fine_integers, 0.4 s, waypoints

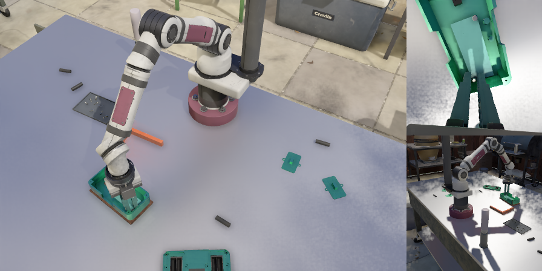R 461 11 36, 2 3 -100, -85 53 0, 10. Camera 783 442 936, -54 -34 -77, -52 86 -1
46055,1141,3551,-15127,27179,278,1001

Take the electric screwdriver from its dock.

46057,1141,4359,-15127,27180,283,2101
